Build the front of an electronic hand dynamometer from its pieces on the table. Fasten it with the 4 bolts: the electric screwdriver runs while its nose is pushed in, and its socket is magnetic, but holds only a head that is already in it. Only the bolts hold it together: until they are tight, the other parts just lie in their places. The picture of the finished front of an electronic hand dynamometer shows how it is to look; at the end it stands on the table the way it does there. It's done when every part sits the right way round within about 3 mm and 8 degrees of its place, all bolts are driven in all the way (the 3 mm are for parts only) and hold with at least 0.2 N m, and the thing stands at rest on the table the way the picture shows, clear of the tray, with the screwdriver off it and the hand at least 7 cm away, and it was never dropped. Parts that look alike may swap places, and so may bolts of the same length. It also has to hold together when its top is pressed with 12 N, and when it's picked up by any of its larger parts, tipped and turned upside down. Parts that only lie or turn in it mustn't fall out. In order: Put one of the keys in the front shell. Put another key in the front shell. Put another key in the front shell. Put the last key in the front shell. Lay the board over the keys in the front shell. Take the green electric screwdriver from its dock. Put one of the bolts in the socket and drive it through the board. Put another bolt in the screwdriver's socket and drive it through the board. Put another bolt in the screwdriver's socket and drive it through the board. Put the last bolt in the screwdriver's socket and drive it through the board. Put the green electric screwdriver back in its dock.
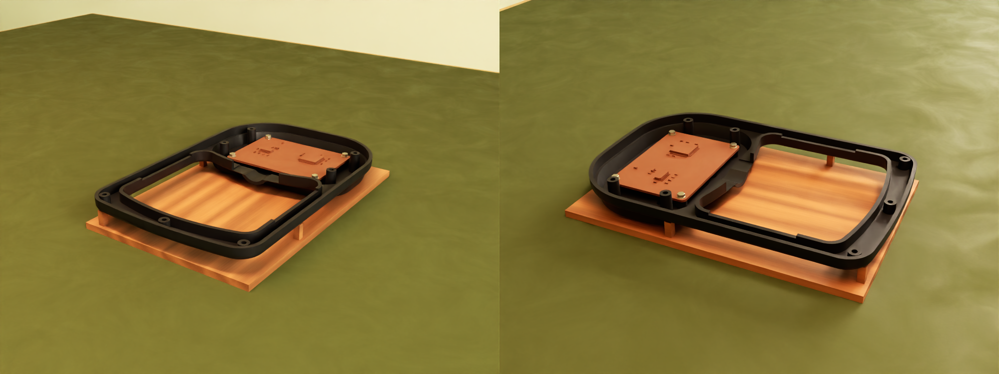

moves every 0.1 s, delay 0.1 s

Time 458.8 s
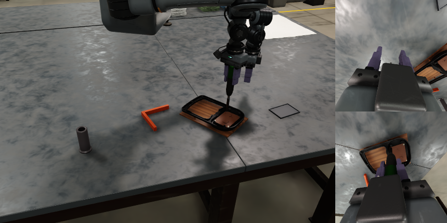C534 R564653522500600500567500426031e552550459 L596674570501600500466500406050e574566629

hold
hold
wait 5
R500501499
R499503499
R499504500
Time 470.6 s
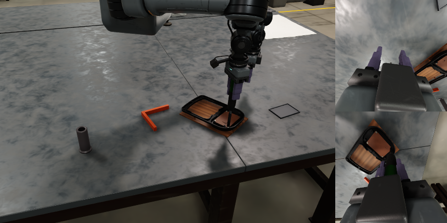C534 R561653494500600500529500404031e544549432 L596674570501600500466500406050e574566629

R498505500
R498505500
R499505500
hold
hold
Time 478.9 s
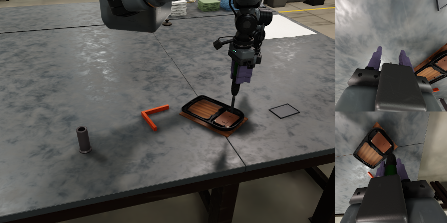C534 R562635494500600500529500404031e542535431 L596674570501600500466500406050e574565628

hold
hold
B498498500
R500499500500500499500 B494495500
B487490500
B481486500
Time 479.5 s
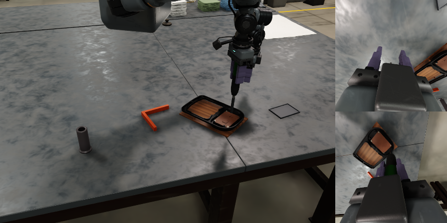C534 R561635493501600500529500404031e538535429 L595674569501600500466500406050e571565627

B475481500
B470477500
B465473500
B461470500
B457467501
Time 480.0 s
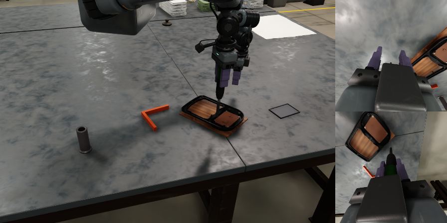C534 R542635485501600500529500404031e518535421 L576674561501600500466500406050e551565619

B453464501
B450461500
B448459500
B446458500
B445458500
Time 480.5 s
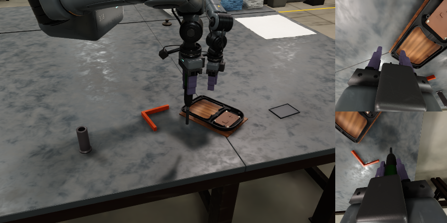C534 R510635472501600500529500404031e486535407 L544674547500600500466500406050e518565605

B444458500
B444458500
B445458501
B447459501
R501499500 B449460500
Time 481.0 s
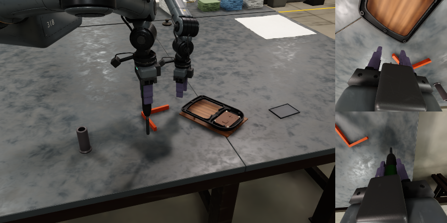C534 R474635457501600500529500404031e450535392 L508674533500600500466500406050e483565590

B452463500
B455465500
B459468500
B463472500
B468476500
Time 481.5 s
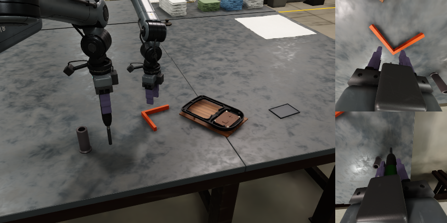C534 R445635445501600500529500404031e422535380 L479674520500600500466500406050e455565578

B473480500
B479484500
B485488500
B490492500
hold
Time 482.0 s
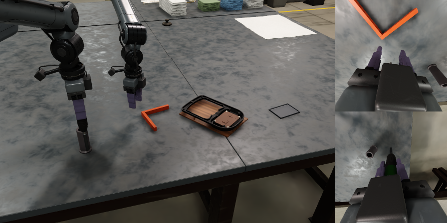C534 R431635439501600500529500404031e410535375 L464674514501600500466500406050e442565573

hold
hold
hold
hold
hold
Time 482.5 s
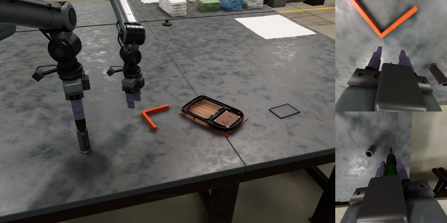C534 R431635439501600500529500404031e410535375 L464674514501600500466500406050e442565573

hold
hold
hold
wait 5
R500494500500498500500
R501488500500496500500
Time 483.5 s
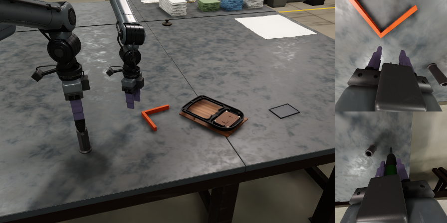C534 R431635439501600500529500404031e410534375 L464674514501600500466500406050e442565573

R500479503500493500500
R497471507500489500500
R494470515500486500500
R492475523500484501500
R489484532500484501500e507486527
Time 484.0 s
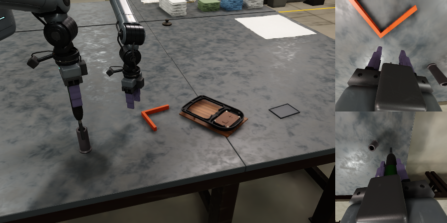C534 R429622443501600500547500412031e409526379 L464674514501600500466500406050e442565573

R488492539500485500500
R487497542500486500500
R486500541500487500500
R489503530500490500500
R495506515500493500500
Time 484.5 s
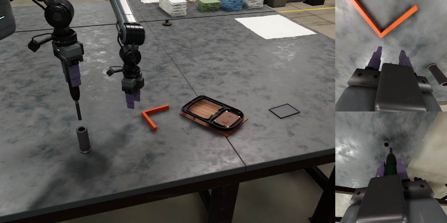C534 R422620465500600500569500428031e415524397 L464674514500600500466500406050e442565573

R499505504501496500500
hold
hold
hold
hold
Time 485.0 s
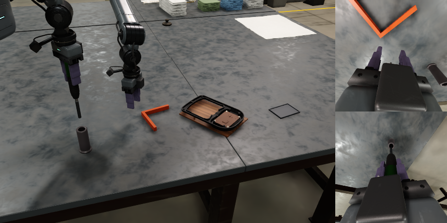C534 R422622467500600501573501431031e415525398 L464674514501600500466500406050e442564573

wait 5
R500500500
R500506500e500500503
R499513499
R499519499
R499524499
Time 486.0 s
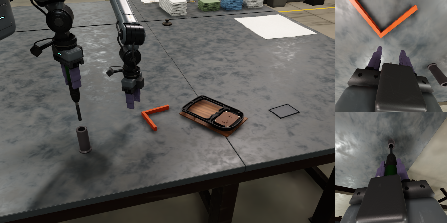C534 R421627466500600501573500431031e416528399 L464674514501600500466500406050e442565573

R499529500
R499532501
R500532500
R500531500e505518508
R499527500
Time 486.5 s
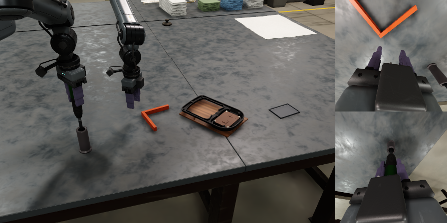C534 R421645466500600500573501431031e420539402 L464674514501600500466500406050e442564573

R500521500
R499516499
R500511499
R501507500
R500505500
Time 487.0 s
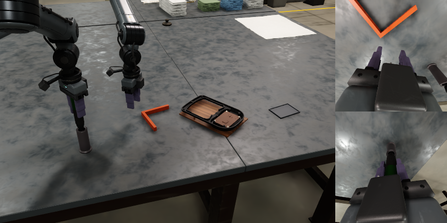C534 R421654466500600501573500431031e421545403 L464674514501600500466500406050e442564573

R500504499
R500503499
R500502500
R500502501
R500503500
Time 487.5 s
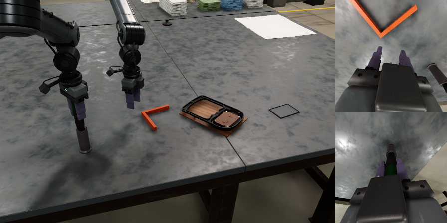C534 R421656466500600501573500431031e421547403 L464674514501600500466500406050e442564573

R500503499
R500502499
R500502500
hold
hold
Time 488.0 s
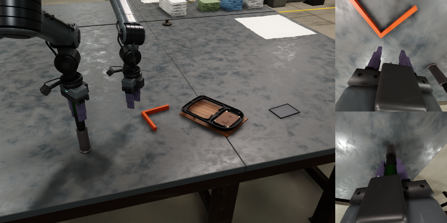C534 R421657466500600501573500431031e421548403 L464674514501600500466500406050e442564573

hold
hold
hold
R499502500499500500529
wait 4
R500501500
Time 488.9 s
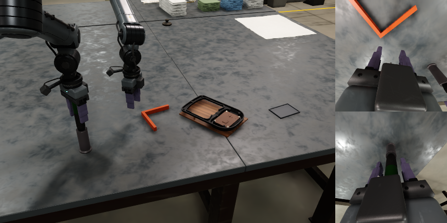C534 R421657466500600500573500431060e421548404 L464674514501600500466500406050e442564573

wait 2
R500500500
R500494501
R500486501
R500475501
R501465500
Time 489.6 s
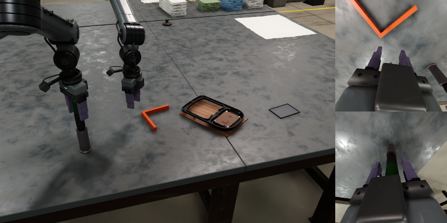C534 R421651466500600500573500431060e421544403 L464674514501600500466500406050e442564573

R501460499e495472492
R500458498
R495458499
R489461500
R480468502e493478497
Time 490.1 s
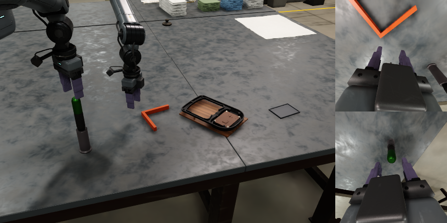C534 R419628466500600500573500431060e417530398 L464674514501600500466500406050e442564573

R473475503
R475483503
R483491502
R492497501
hold
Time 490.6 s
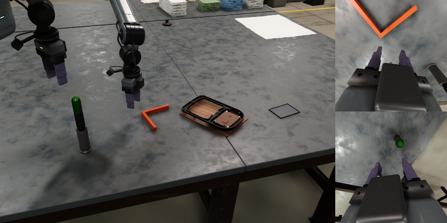C534 R408620467500600500573500431060e415524399 L464674514501600500466500406050e442564573

hold
hold
hold
hold
hold
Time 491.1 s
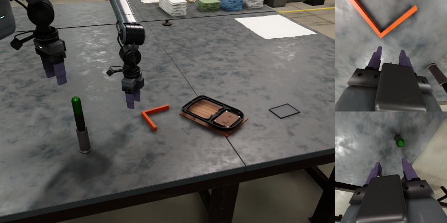C534 R408620467500600500573500431060e415524399 L464674514501600500466500406050e442564573

hold
hold
hold
hold
hold
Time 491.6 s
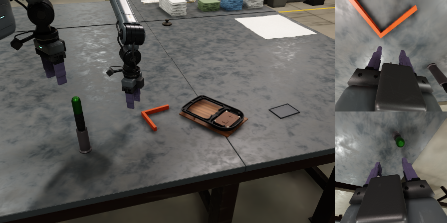C534 R408620467500600500573500431060e415524399 L464674514501600500466500406050e442564573

done
